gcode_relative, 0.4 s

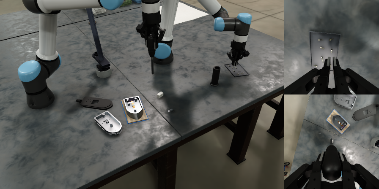R 433 114 364, 0 -1 -100, -91 -43 0, 35. L 439 706 67, 0 -1 -100, -25 -97 1, 6. Camera 1306 -400 865, -70 36 -62, 49 87 -5

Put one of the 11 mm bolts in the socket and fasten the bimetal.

T1 G91 G1 X0.0 Y0.0 Z0.0 A0.0 B0.0 C0.0 S0.0
T2 G91 G1 X-0.8 Y0.0 Z-15.2 A0.0 B0.0 C0.4 S8.0
